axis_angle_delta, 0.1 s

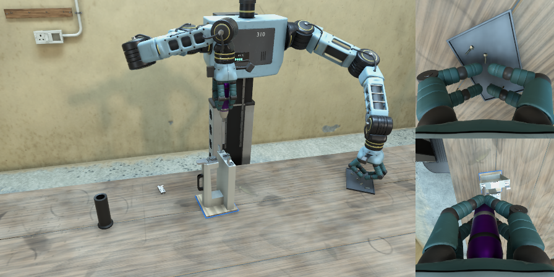R 437 -191 348, 2 1 -100, 100 0 2, 0, tips 20 -6 129, 19 5 131, -19 10 129, -19 -11 130. L 484 356 21, 2 -2 -100, -83 -56 0, 6, tips 19 11 109, 19 -11 109, -19 -11 109, -19 11 109. Base. Camera 1327 -441 709, -87 19 -46, 22 98 0

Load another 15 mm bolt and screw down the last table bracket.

right position: 0.0 0.0 0.1; thumb: -0.1 0.8 -0.3; index: 0.0 -1.5 -0.8; middle: 0.0 -1.3 -0.5; ring: 0.0 1.4 -0.6
left position: -0.1 0.0 -0.6; rotation: -0.06 0.09 0.99 0.2; gripper: 0.6; thumb: 0.0 0.0 0.0; index: 0.0 0.0 0.0; middle: 0.0 0.0 0.0; ring: 0.0 -0.1 0.0
base: 0.0 0.0 0.0
